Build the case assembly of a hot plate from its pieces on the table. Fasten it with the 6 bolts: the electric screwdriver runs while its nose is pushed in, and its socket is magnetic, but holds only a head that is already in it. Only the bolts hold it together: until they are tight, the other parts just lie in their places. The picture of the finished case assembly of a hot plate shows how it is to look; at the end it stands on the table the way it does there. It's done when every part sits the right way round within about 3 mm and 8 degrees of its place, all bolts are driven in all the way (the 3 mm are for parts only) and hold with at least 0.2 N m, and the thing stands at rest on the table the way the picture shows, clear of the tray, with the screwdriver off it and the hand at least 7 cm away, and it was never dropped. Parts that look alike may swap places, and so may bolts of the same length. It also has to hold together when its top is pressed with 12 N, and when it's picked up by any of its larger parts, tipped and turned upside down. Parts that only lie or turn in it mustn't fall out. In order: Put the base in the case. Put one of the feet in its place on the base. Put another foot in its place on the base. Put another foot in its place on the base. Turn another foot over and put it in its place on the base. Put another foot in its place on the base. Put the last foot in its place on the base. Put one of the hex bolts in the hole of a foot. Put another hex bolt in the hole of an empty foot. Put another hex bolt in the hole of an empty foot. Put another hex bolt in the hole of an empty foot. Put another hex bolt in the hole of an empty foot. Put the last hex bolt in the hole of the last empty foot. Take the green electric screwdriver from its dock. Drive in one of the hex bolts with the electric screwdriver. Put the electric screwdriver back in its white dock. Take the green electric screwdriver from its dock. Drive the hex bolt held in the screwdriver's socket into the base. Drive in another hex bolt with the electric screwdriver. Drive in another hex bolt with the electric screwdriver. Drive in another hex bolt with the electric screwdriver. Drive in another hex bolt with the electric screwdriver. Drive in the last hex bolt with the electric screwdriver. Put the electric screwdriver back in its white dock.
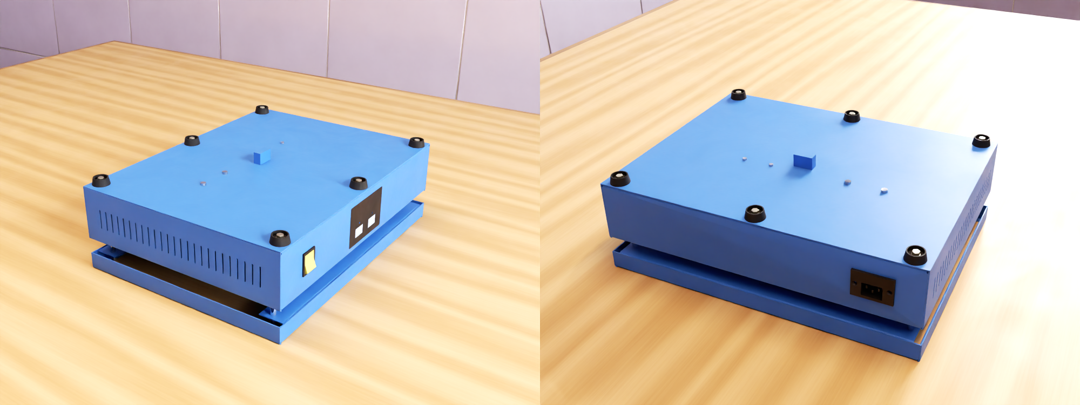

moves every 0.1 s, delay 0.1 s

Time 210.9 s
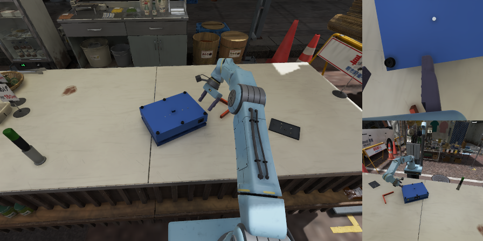C545 R534644422449578463442500581072e559592360

R542501482500473499500
R542499482500473499500
R544500482500473499500
R548500481500472499500
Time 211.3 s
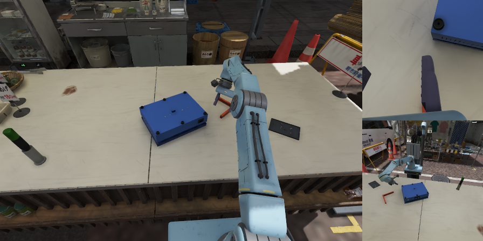C545 R553644414468578447415501553072e563596360

R550500480500471499500
R550499480500471500500
R550499479501470500500
R549498478501471499500
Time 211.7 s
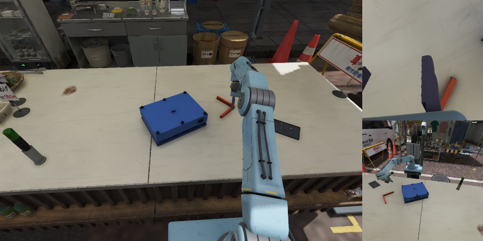C545 R575644405493578438401501512072e568588357

R548497478501471499500
R549498479501470500500
R549498480501470500500e519469481
R548498482501471500500
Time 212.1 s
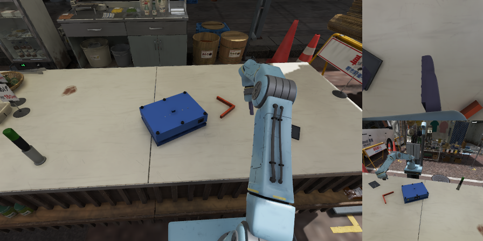C545 R595643396519579442405500469072e575574350

R549499482501471500500
R548499481501472500500
R549499481501471500500
R548499482501472500500e523476472
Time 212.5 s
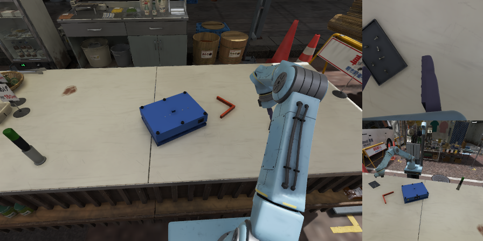C545 R617642388541579455427500432072e583563340

R546498484501474500500
R539498486501478501500
R527499490501484501500
R515499495501491500500
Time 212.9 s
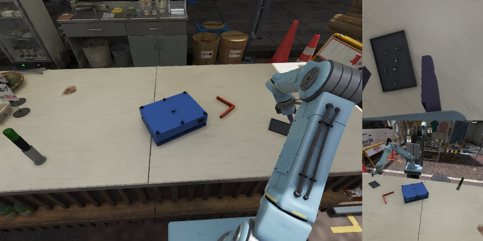C545 R633642382552580472453500412072e591556330

hold
R501499500
hold
hold
hold
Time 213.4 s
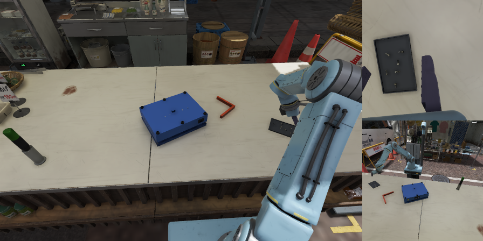C545 R635641382553580473455500411072e592555329

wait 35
R500502502500500500460
R499506507501501502460
R498512515502502504460
R497519523503503506473
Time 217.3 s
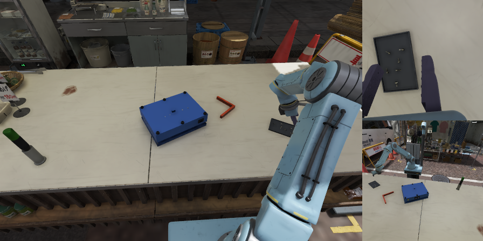C545 R634644385551582474454500411039e593558332

R495525530504504508500
R494529533505504509500
R494530534506505509500
R495529533506505509500
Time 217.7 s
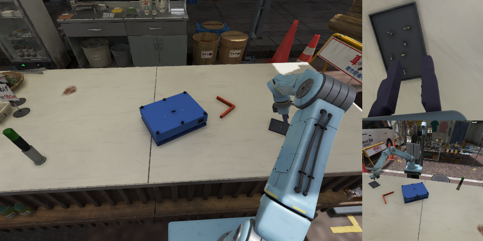C545 R632656399538589477448500415026e596573340

R496527529505504507500
R497525521503502505500
R498520512502501503500
R500513505
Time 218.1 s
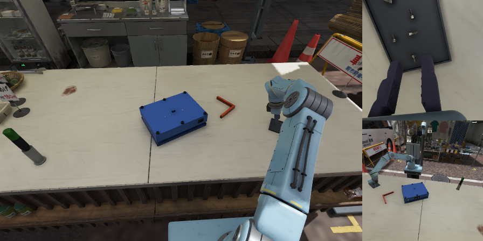C545 R631667408530593480444500417026e597586346

R500507502
hold
R500501500
hold
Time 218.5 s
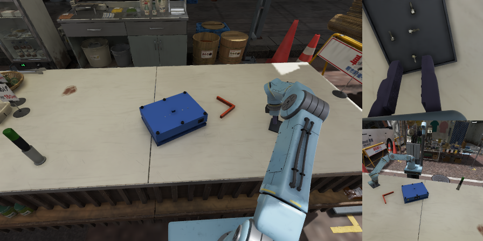C545 R631668409530593480444500417026e597588346

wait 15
R501501500501500501486
R501502500504501506500e513501492
R502503500507502510500
R503503501508502512500
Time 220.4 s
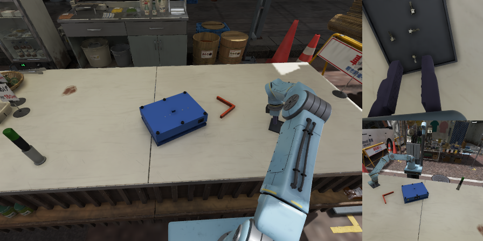C545 R631669409524596484443500418026e602588343

R502503502509502512500
R503503501509502512500
R503503500509502512500
R502503501509502512500
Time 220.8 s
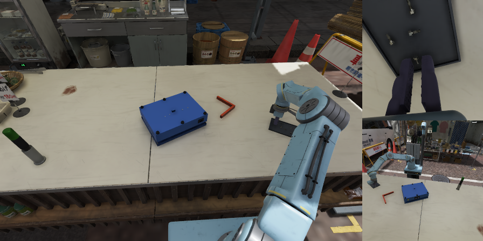C545 R632670409506600496441500419012e611589337

R502503501509502512500
R502503501508502511500
R502504500506501508500
R501503500503501504500
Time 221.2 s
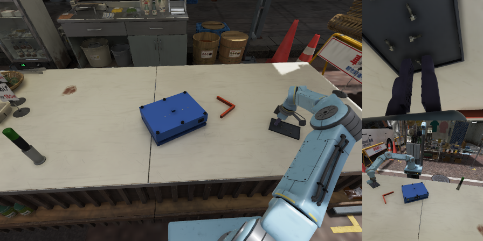C545 R633672409490599508439500421012e618591332

R500503500
R501504500
R501505500
R500505500
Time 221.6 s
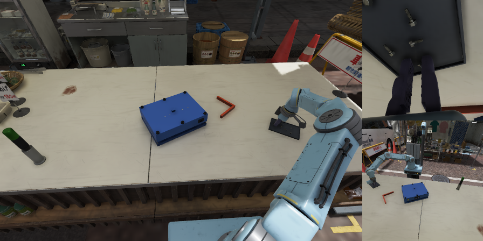C545 R633673409488599510438500421012e619593332

R500500500
hold
hold
hold
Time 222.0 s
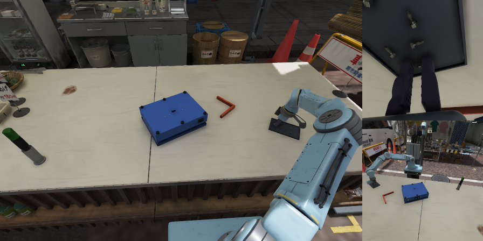C545 R633673409488599510438500421012e619592332

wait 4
R500500500500500500488
hold
hold
hold
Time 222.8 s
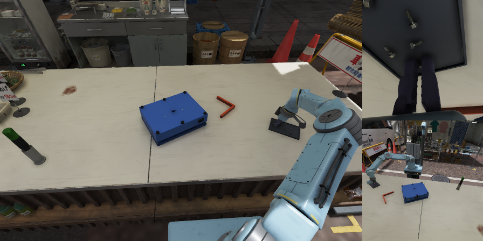C545 R633673409488599510438500421006e619592332

hold
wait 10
R499497500
R497493500499501499500
R490488499497506497500
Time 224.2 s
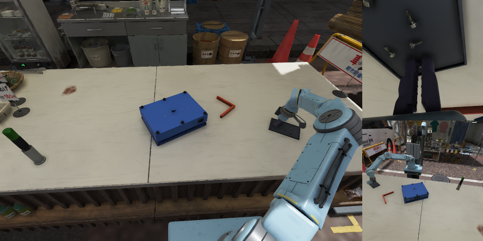C545 R633672409488599509438500421006e618591332

R480484498495512494500
R467481498491519491500
R458480497487526490500
R453480497484529490500
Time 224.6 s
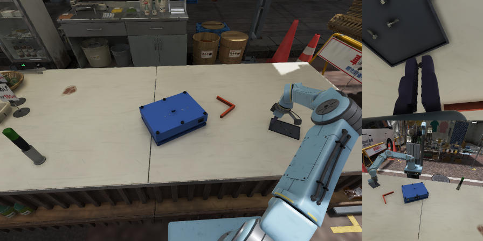C545 R622665409499600501422500437006e606579337

R453480496483530490500
R450481497481530492500
R450481498480530495500
R451485498479531498500e466520524
